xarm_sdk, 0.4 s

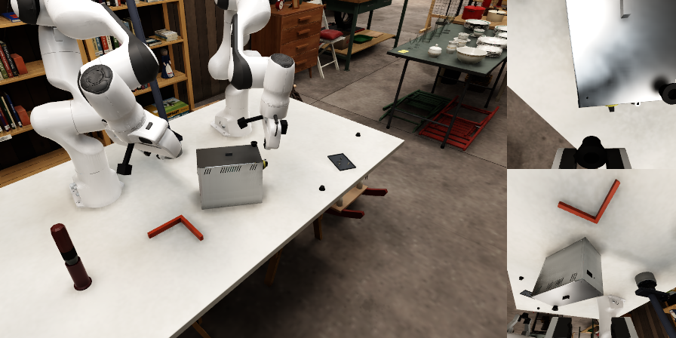R 434 -304 337, -15 40 -90, -93 -37 -1, 32. L 527 61 254, -9 -9 -99, -75 66 1, 24. Camera 1175 -675 847, -57 58 -58, 72 70 0
right.set_servo_cartesian([433.8, -303.6, 337.3, -179.7, 25.3, -68.4])
right.set_gripper_position(341)
left.set_servo_cartesian([527.3, 61.2, 253.6, 179.7, -7.2, -131.6])
left.set_gripper_position(252)

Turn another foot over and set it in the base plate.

right.set_servo_cartesian([428.8, -385.6, 338.2, -179.9, 3.8, -61.3])
left.set_servo_cartesian([540.9, 65.1, 219.5, 179.8, 0.1, -134.9])
left.set_gripper_position(225)
